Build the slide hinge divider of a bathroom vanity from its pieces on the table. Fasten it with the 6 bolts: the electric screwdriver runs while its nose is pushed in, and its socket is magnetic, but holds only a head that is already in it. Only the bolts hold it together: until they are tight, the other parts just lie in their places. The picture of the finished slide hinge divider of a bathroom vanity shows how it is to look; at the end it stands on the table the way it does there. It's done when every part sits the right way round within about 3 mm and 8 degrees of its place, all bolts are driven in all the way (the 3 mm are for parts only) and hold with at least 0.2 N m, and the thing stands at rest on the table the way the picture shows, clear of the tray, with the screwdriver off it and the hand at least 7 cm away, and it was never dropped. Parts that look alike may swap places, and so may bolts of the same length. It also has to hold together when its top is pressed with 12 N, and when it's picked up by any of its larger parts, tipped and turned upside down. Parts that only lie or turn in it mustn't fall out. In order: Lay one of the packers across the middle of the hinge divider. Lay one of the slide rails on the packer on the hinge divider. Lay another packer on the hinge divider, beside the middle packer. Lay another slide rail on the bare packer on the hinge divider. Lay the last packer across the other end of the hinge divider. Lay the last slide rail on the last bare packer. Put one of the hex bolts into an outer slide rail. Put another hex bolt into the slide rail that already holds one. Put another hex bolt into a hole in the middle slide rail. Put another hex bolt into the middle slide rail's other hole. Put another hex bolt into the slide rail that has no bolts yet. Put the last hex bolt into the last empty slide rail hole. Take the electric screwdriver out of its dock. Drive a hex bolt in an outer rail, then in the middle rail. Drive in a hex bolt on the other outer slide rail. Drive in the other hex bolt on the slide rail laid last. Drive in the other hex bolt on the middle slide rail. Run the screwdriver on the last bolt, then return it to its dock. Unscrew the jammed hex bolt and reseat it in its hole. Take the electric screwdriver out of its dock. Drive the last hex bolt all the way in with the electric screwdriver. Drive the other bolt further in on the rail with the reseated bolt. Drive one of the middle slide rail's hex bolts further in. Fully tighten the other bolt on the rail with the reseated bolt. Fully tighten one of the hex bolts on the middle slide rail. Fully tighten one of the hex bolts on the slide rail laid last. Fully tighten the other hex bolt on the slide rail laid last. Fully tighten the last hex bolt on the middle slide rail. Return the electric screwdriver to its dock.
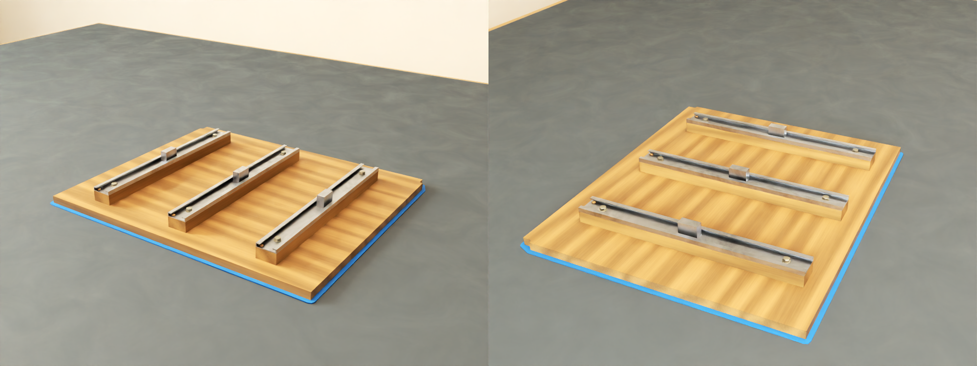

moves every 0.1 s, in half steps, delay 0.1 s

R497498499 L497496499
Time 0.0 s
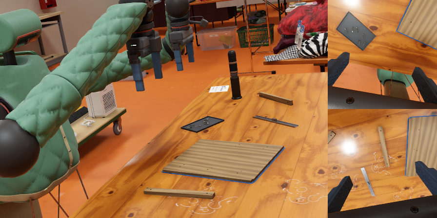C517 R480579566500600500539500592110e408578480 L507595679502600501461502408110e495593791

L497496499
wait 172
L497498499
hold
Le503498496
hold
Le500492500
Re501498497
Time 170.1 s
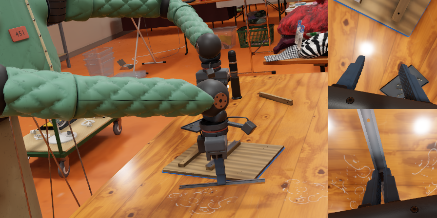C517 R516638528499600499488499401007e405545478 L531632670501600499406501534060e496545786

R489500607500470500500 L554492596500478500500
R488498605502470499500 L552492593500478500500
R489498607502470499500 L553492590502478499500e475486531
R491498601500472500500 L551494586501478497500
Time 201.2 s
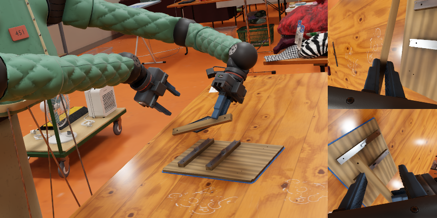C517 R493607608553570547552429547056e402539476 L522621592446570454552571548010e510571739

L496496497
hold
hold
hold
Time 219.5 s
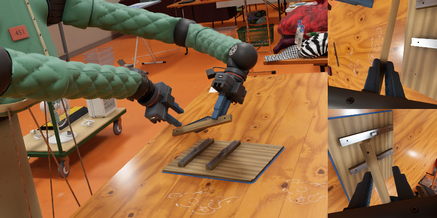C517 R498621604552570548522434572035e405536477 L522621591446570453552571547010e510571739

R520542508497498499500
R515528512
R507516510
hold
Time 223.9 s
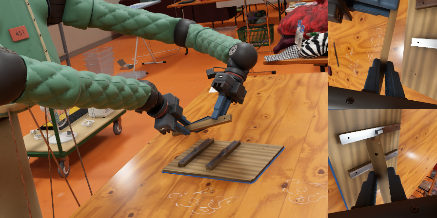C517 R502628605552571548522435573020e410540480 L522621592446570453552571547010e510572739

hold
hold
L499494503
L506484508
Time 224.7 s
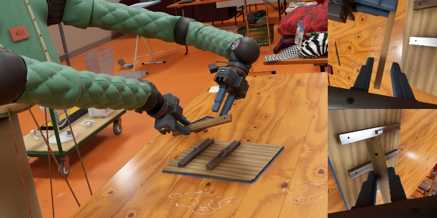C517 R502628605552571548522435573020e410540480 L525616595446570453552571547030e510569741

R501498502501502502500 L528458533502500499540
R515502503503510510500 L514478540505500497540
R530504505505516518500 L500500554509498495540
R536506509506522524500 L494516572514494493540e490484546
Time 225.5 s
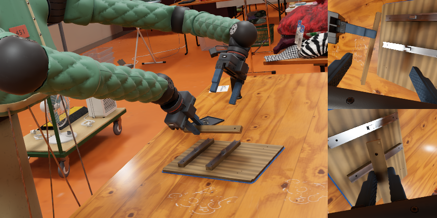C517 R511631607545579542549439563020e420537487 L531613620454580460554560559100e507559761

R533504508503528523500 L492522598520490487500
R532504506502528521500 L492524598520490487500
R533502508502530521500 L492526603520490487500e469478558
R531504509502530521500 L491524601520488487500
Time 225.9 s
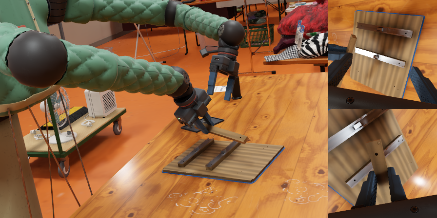C517 R519632610538586534573450546020e431537495 L530619646467590471553543573100e498552781

R530504507502530521500 L491520601519488488500
R532502506499530521500e543502541 L490522599518490486500
R533502508498530519500 L492522598520490486500e466480551
R532504506498530519500 L490522599520488486500
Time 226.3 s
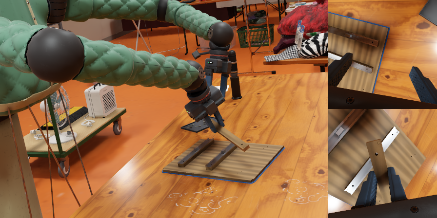C517 R526634611531591528587461530020e437537501 L529624665476595480551530581100e491549792

R532502506498530519500 L490518599517488485500
R531506504497530517500 L489524598517488485500
R534504505497532517500 L493522591515488486500
R534504505497532517500 L493516575512490489500
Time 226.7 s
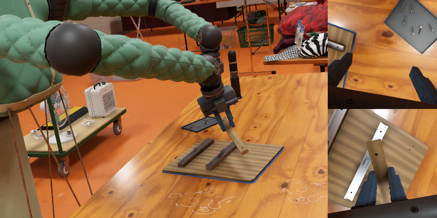C517 R533635613523595521596475509020e444537509 L528630688489599491545513588100e480543804

R535504507495532516500 L494512564511492490500
R533504508494532514500 L495506543508496494500
R531506509494532514500 L494502528506496495500
R531508504494532514500 L495500516
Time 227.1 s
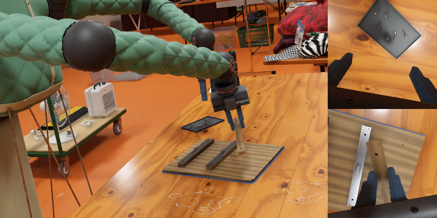C517 R542637615514598512598488483020e453539521 L527633702496600498540503591100e473540812

R531510504491534513500 L495500512
R527516504491534513500 L497500511502500499500
R522524507492532511500 L497500508
R513532504492530511500 L497498504
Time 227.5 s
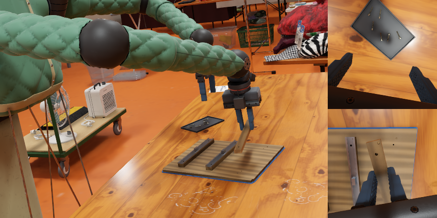C517 R548641616505600504591497460020e459541532 L527634705498600500539501592100e471539813

R507536501491526509500
R502534499496516505500 L497496499
R499528498
R497520499
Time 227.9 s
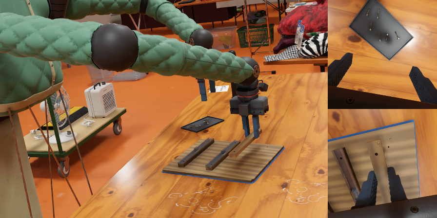C517 R550648616500600500584500446020e461545537 L527634705498600500539501592100e471539813

R497514499
R497508499
R496508497
hold
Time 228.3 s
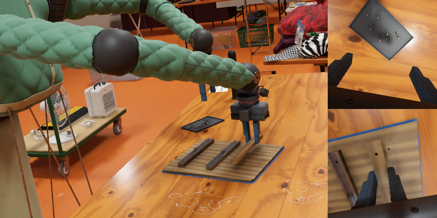C517 R550652616500600500584500446020e461547538 L527634705498600500539501592100e471539813

hold
hold
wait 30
R499498498
R506506490
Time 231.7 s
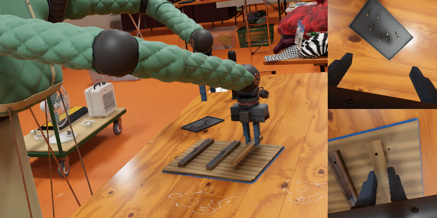C517 R550653616500600500584500446020e461548538 L527634705498600500539501592100e471539813

R513514482498500501500
R513518482
R511518486
R504512491
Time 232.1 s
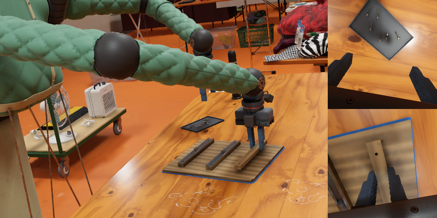C517 R553657613500600499584500446020e461550540 L527634705498600500539501592100e471539813

R500506496
R497504499
R497504499
hold
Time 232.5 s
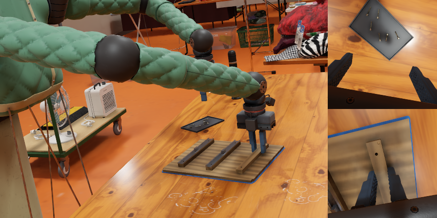C517 R554659612500600499584500446020e461551540 L527634705498600500539501592100e471539813

R499502498
R500502500
hold
R498502501
R496502502
R495502503
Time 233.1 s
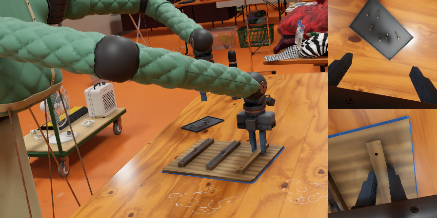C517 R554659612500600499584500446020e461552541 L527634705498600500539501592100e471539813

R494502501500500500500
R493502499
R494500496
R495500496
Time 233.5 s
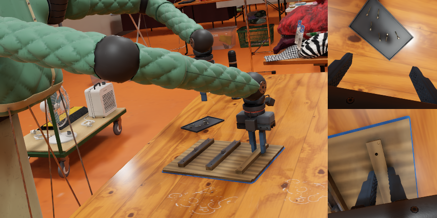C517 R554659612500600500584500446020e461552540 L527634706498600500539501592100e471539813

R498500496
R499500498
R498502501498500501516
hold
hold
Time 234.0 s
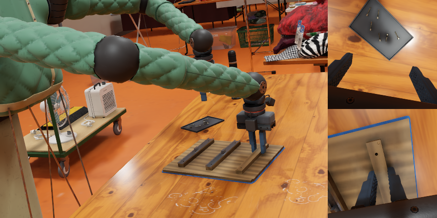C517 R554659612500600500584500446020e461552540 L526634705498600500539501592100e471539813

hold
R497502499500500500500
hold
hold
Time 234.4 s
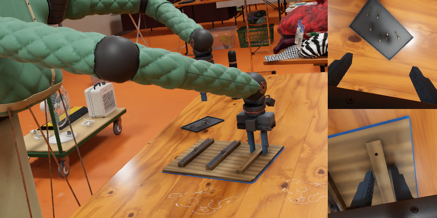C517 R554660612500600500584500446036e461552541 L527634705498600500539501592100e471539813

hold
R496492500
R498476501e508492516
R498456501500500500524
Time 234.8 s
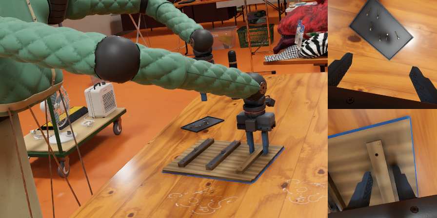C517 R554658613500600499584500446036e461551540 L527634705498600500539501592100e471539813

R498434505
R497422508
R499418507
R499426507
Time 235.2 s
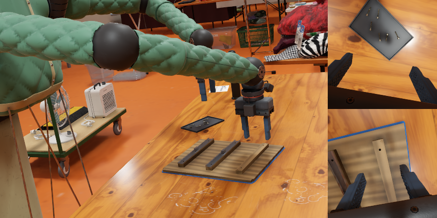C517 R554643614500600499584500446060e462541538 L527634705498600500539501592100e471539813

R498444510
R500458509
R500474504
hold
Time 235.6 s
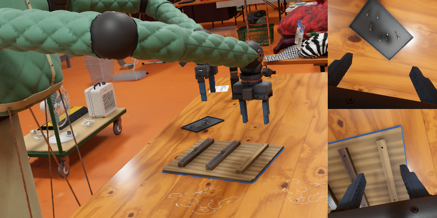C517 R555634616500600499584500446060e462537537 L527634705498600500539501592100e471539813

hold
hold
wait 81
R494496492
R483496471500504500500
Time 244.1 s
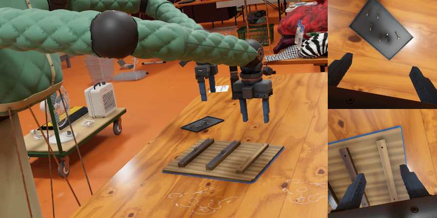C517 R554634616500600499584500446060e462537537 L527634705498600500539501592100e471539813

R473494447500508500500
R465494422500512500500
R457494407500516500500
R454496400500518500500
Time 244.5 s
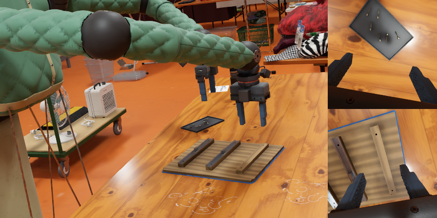C517 R549634603500600499580500440060e455535523 L527634705498600500539501592100e471539813

R453496398500520500500e456494435
R457494403500520500500
R457492403500520500500
R455494399500518500500
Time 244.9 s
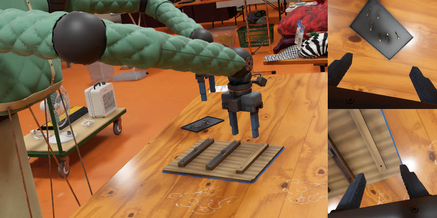C517 R539633582500600499571499429060e443532507 L527634705498600500539501592100e471539813

R456494397500518500500
R454492397501518502500
R452490397501520502500e447494449
R454490400500520500500 Le510506493
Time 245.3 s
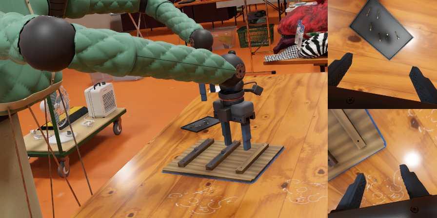C517 R531632563500600499562500421060e432531496 L527634705498600500539501592100e471539813

R455494402498518501500
R454492397498518501500
R454498405500518500500
R456494401500518500500
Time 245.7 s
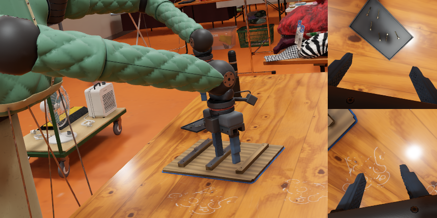C517 R522631541499600499550499413060e418528484 L526634705498600500539501592100e471538813

R456494397500520500500
R453494394500520500500
R452494397500518500500e445498472
R454494397500518500500
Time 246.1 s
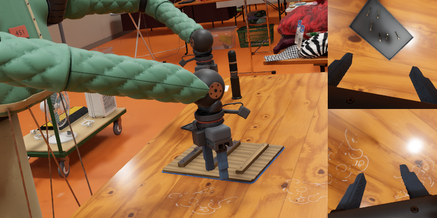C517 R511630517500600499535500406060e399527473 L527634705498600500539501592100e471538813

R457494398500518500500
R454496400500518500500
R454494400500520500500e453498483
R456492401500520500500 Le510508493
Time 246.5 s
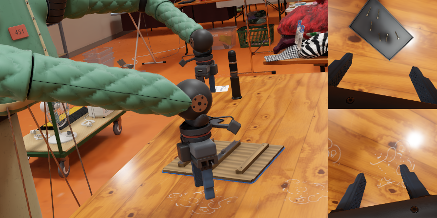C517 R503630498500600500524500403060e388527469 L527634705498600500539501592100e471538813

R457492398498518501500e462500488
R454498397498518501500
R456490397499520498500
R450500398500520500500
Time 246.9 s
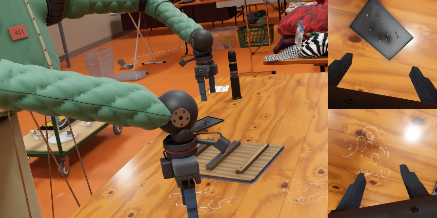C517 R494629476499600499510499401060e376526465 L527633705498600500539501592100e471538813

R452496401500518500500e472502494
R455492404500518500500 Le508510494
R456492401500518500500e482502496
R458496405498518501500
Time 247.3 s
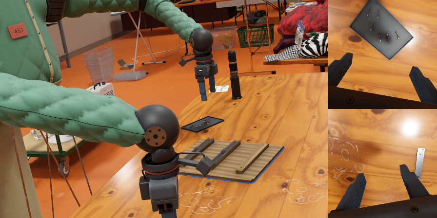C517 R483629452499600500494500400060e364526462 L526634705498600500539501592100e471539813

R463490409497518499500
R465496423500514500500
R470496437500512500500
R482494460
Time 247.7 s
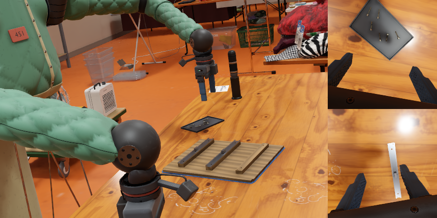C517 R476628433499600500482500402060e359527461 L526634705498600500539501592100e471539813

R487494475497504499500
R491496487
R493496490500502500500
R495496494
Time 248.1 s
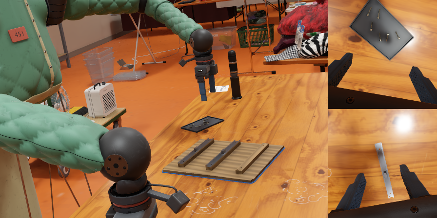C517 R473628428500600499480499402060e358527461 L526634705498600500539501592100e471539813

R495496494
hold
hold
hold
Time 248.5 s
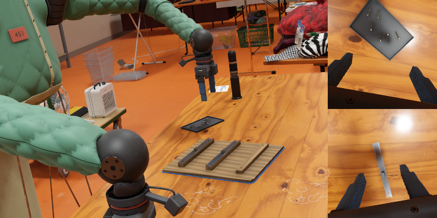C517 R473628427499600500479500402060e358527461 L526634705498600500539501592100e471539813

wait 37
R496498502
R488512506
R475530513500500500462
R458554519
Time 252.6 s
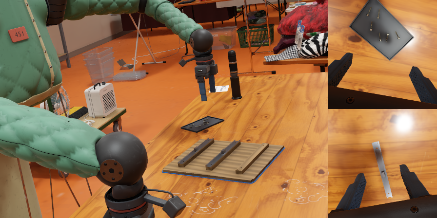C517 R471630427499600500479499402060e357527461 L526634705498600500539501592100e471539813

R447572525
R445580524
R447580520
R459574516e505522502
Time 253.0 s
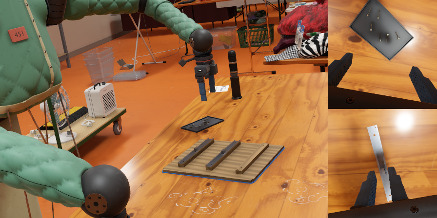C517 R459648432499600500479499402022e350533461 L526634705498600500539501592100e471539813

R472562512
R486546507
R493530504
R498514501
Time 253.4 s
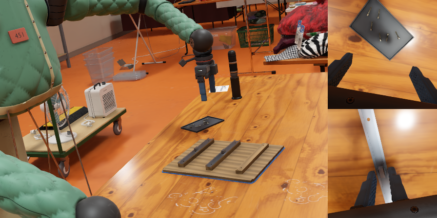C517 R456659434499600500479500402022e351536461 L527634705498600500539501592100e471540813

hold
hold
R498496501500500500478
hold
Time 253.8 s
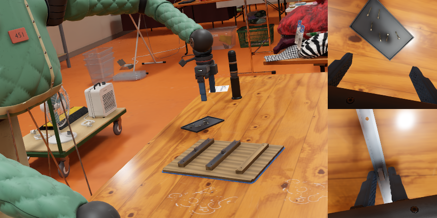C517 R456660434499600500479500402022e351537461 L526634705498600500539501592100e471540813

R499496503
hold
hold
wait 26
R498492501
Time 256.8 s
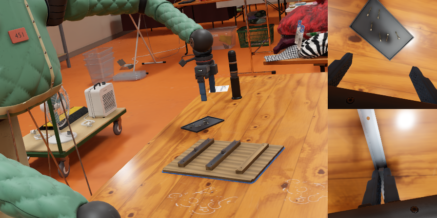C517 R456660434499600500479500402007e351537461 L526634705498600500539501592100e471540813

R500472500
R501448502498498501500
R501422506500494500500
R505404515500490500500
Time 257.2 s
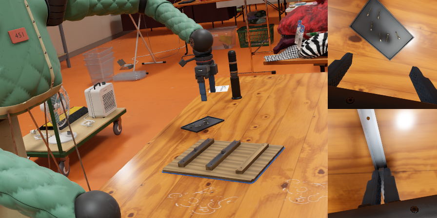C517 R456651434499600499481499402007e347533461 L526634705498600500539501592100e471540813

R517414538500486500500e502472499
R531438565500484500500
R542468582500482500500
R545490592500482500500
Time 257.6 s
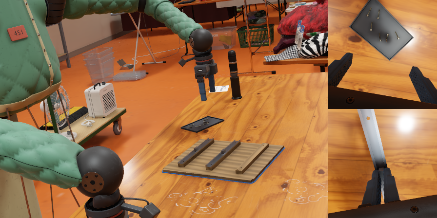C517 R461638443500600499490499400007e346529460 L526634705498600500539501592100e471539813

R547498597500482500500
R545498598500484500500e561502505
R545496598500484500500
R545494596500484500500
